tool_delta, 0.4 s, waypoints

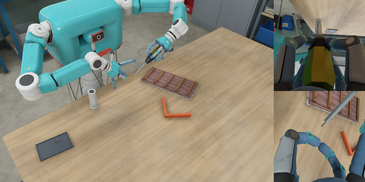R -63 767 955, 63 68 37, 51 0 -86, 1, tips 0 -7 110, 90 0 114, 0 7 110, -88 0 115. L 77 710 1040, -69 59 -41, 72 63 -31, 26, tips 0 21 120, 21 0 121, 0 -19 120, -19 0 120. Base. Camera 903, 0 68 73, 100 0 0

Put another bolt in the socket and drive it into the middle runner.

R520510430501492498510t500495501i506500495m500505501r495500495 L507513471490509509485t500475484i463505471m500533475r536505471
